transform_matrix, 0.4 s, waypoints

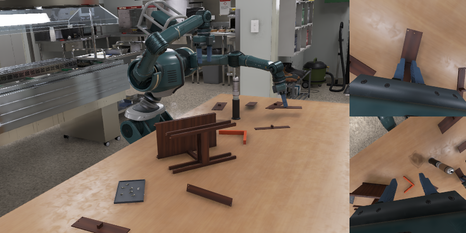R 357 -112 339, 0 0 -100, 25 97 0, 59. L 679 209 61, 25 8 -96, 28 -96 0, 17. Base. Camera 1156 -1687 595, -51 81 -29, 85 52 -5
right matrix: -0.969 0.246 0.002 0.357 0.246 0.969 0.000 -0.112 -0.002 0.000 -1.000 0.339; gripper: 0.059
left matrix: 0.926 0.284 0.251 0.679 0.273 -0.959 0.078 0.209 0.263 -0.004 -0.965 0.061; gripper: 0.017
base: 0.000 0.000 0.000

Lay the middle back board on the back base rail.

right matrix: -0.760 0.650 0.004 0.380 0.650 0.760 0.006 -0.247 0.001 0.007 -1.000 0.257; gripper: 0.024
left matrix: 0.926 0.283 0.251 0.679 0.272 -0.959 0.078 0.208 0.263 -0.004 -0.965 0.071; gripper: 0.000
